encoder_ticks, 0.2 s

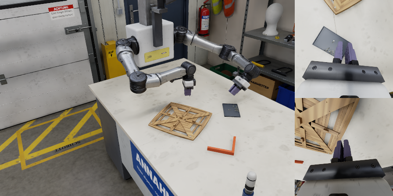R joints 75 17 -86 106 -104 94 25, 436 9 111, 0 0 -100, -89 45 0, 5. L joints 64 41 -63 70 111 -86 -84, 592 244 113, -20 -65 -74, -96 29 0, 12. Torso joints 265. Base. Camera 1524 -851 896, -77 40 -51, 49 87 -6
2903,2245,1072,3260,865,3113,2331,5,2775,2517,1331,2841,3311,1064,1095,12,265,0,0,2048

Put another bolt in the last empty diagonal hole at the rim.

2879,2297,1057,3355,846,3112,2376,0,2840,2533,1274,2891,3174,1044,1160,12,264,0,0,2048
